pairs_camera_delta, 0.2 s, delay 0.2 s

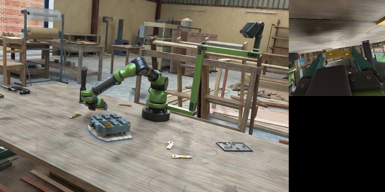R -269 61 1694, 10 29 95, -98 -15 15, 85. Camera 532, 10 -97 -23

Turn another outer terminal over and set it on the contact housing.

position x=+18 y=-14 z=-38 rotation rx=-14.9 ry=+5.3 rz=+4.9 grip=-10
